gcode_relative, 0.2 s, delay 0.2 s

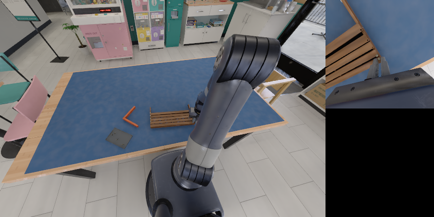R 338 -155 40, 0 0 -100, -33 -94 0, 10. Base. Camera 13 138 687, 59 -12 -80, -20 -98 0

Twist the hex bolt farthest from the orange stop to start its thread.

G91 G1 X-0.2 Y-1.7 Z-0.4 A0.2 B0.0 C14.2 S10.0
